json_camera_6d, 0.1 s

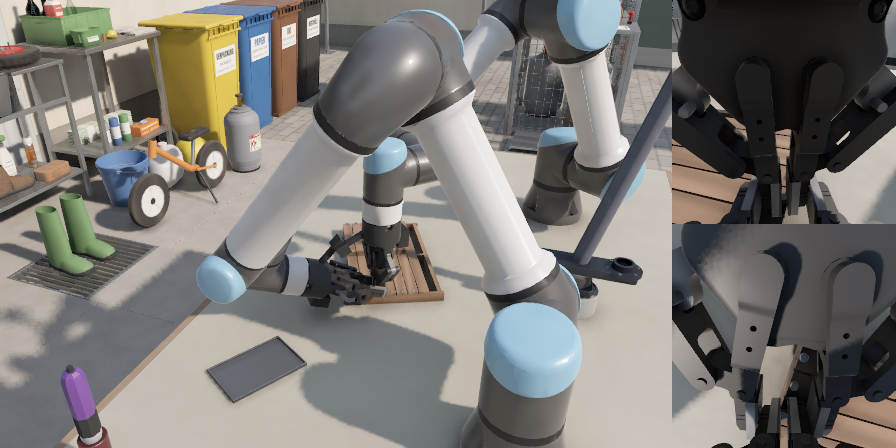R 86 118 1144, 0 88 47, -36 -44 82, 5. L 70 125 1142, 91 16 38, 28 44 -85, 32. Camera 1454, -2 -88 -47
{"right": {"position": [0.086, 0.118, 1.144], "rotation": [-0.935, 0.165, -0.314, -0.355, -0.441, 0.824], "gripper": 0.005}, "left": {"position": [0.070, 0.125, 1.142], "rotation": [0.305, -0.882, -0.360, 0.279, 0.444, -0.851], "gripper": 0.032}}

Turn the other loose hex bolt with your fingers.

{"right": {"position": [0.091, 0.136, 1.155], "rotation": [-0.880, 0.231, -0.414, -0.474, -0.412, 0.778], "gripper": 0.000}, "left": {"position": [0.068, 0.125, 1.144], "rotation": [0.308, -0.880, -0.363, 0.271, 0.447, -0.853], "gripper": 0.000}}
